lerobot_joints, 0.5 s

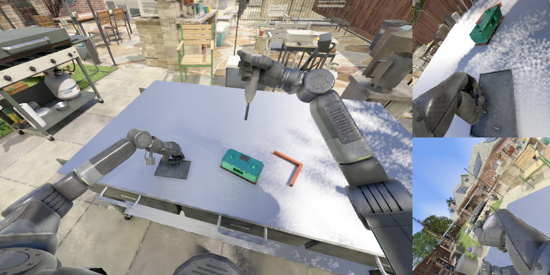R joints 67 17 -38 77 113 -44 42, 568 55 439, -38 92 10, 92 38 3, 0, tips 37 65 102, 19 34 73, 5 32 73, -9 28 70, -21 27 69. L joints 32 51 -35 94 76 -60 -34, 481 272 3, 0 1 -100, -60 80 1, 0, tips 18 -39 106, 19 -52 108, 7 -44 71, -10 -40 63, -21 -39 57. Torso joints 265. Base. Head 14 41. Camera 107 22 597, 68 18 -71, 24 -97 -1
{"right_j1.pos": 67.4, "right_j2.pos": 17.3, "right_j3.pos": -38.2, "right_j4.pos": 77.2, "right_j5.pos": 113.3, "right_j6.pos": -44.1, "right_j7.pos": 41.8, "right_grip.pos": 0, "right_thumb_x.pos": 36.8, "right_thumb_y.pos": 65.3, "right_thumb_z.pos": 101.9, "right_index_x.pos": 19.2, "right_index_y.pos": 33.8, "right_index_z.pos": 73.5, "right_middle_x.pos": 5.3, "right_middle_y.pos": 32.5, "right_middle_z.pos": 73.3, "right_ring_x.pos": -8.6, "right_ring_y.pos": 27.8, "right_ring_z.pos": 70.1, "right_little_x.pos": -20.9, "right_little_y.pos": 27.2, "right_little_z.pos": 69.1, "left_j1.pos": 32.1, "left_j2.pos": 51.2, "left_j3.pos": -35.1, "left_j4.pos": 93.5, "left_j5.pos": 76.1, "left_j6.pos": -59.7, "left_j7.pos": -34.0, "left_grip.pos": 0, "left_thumb_x.pos": 17.6, "left_thumb_y.pos": -39.5, "left_thumb_z.pos": 106.5, "left_index_x.pos": 19.5, "left_index_y.pos": -52.1, "left_index_z.pos": 108.2, "left_middle_x.pos": 6.7, "left_middle_y.pos": -43.6, "left_middle_z.pos": 71.4, "left_ring_x.pos": -9.7, "left_ring_y.pos": -40.1, "left_ring_z.pos": 63.0, "left_little_x.pos": -21.3, "left_little_y.pos": -39.3, "left_little_z.pos": 56.7, "t1.pos": 265.4, "forward.pos": 0.0, "left.pos": 0.0, "turn_left.pos": 0.0, "pan.pos": 13.9, "tilt.pos": 41.5}

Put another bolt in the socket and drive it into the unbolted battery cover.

{"right_j1.pos": 67.7, "right_j2.pos": 17.5, "right_j3.pos": -38.4, "right_j4.pos": 77.2, "right_j5.pos": 113.1, "right_j6.pos": -44.2, "right_j7.pos": 42.0, "right_grip.pos": 0, "right_thumb_x.pos": 33.9, "right_thumb_y.pos": 73.3, "right_thumb_z.pos": 96.8, "right_index_x.pos": 20.6, "right_index_y.pos": 44.9, "right_index_z.pos": 53.5, "right_middle_x.pos": 4.6, "right_middle_y.pos": 42.5, "right_middle_z.pos": 54.3, "right_ring_x.pos": -10.3, "right_ring_y.pos": 41.8, "right_ring_z.pos": 50.1, "right_little_x.pos": -21.8, "right_little_y.pos": 39.3, "right_little_z.pos": 47.2, "left_j1.pos": 32.3, "left_j2.pos": 51.3, "left_j3.pos": -35.0, "left_j4.pos": 93.7, "left_j5.pos": 76.2, "left_j6.pos": -60.1, "left_j7.pos": -33.8, "left_grip.pos": 0, "left_thumb_x.pos": 17.6, "left_thumb_y.pos": -41.9, "left_thumb_z.pos": 105.4, "left_index_x.pos": 20.0, "left_index_y.pos": -48.7, "left_index_z.pos": 106.5, "left_middle_x.pos": 6.7, "left_middle_y.pos": -43.7, "left_middle_z.pos": 67.3, "left_ring_x.pos": -9.7, "left_ring_y.pos": -41.1, "left_ring_z.pos": 60.2, "left_little_x.pos": -21.3, "left_little_y.pos": -40.3, "left_little_z.pos": 54.7, "t1.pos": 265.6, "forward.pos": 0.0, "left.pos": -0.2, "turn_left.pos": 0.0, "pan.pos": 13.7, "tilt.pos": 41.5}
